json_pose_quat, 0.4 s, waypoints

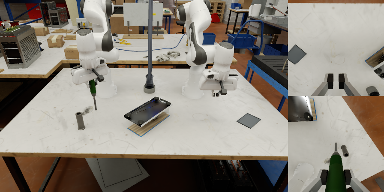R 516 -322 323, 0 1 -100, 73 -68 0, 31. L 500 368 258, 1 0 -100, 0 -100 0, 10. Camera 1457 -22 805, -86 -1 -51, -2 100 0
{"right": {"position": [0.516, -0.322, 0.323], "rotation": [0.002, -0.917, -0.398, -0.002], "gripper": 0.031}, "left": {"position": [0.500, 0.368, 0.258], "rotation": [0.000, 1.000, 0.002, 0.004], "gripper": 0.010}}

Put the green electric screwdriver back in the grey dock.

{"right": {"position": [0.502, -0.417, 0.331], "rotation": [0.001, -0.988, -0.153, -0.001], "gripper": 0.020}, "left": {"position": [0.501, 0.368, 0.259]}}
